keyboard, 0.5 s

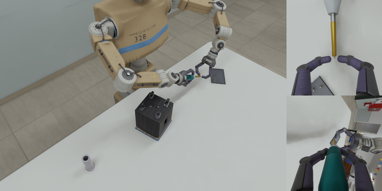R 283 908 922, 66 50 56, 30 -86 41, 25, tips 0 -22 146, 0 20 146. L 363 975 993, -37 87 -33, -67 0 74, 14, tips 0 16 130, 0 -15 131. Base. Camera 1038, -1 76 65, 100 2 0

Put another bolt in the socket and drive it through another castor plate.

R> a27 r22 s22 k3 q1 x15 L> e1
